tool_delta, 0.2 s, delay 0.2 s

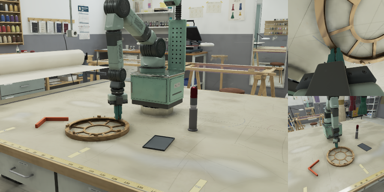R -137 430 1450, 0 100 1, -94 1 -35, 7. Camera 465, 0 22 98, 100 0 0

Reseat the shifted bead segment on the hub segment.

R500500500500500500513
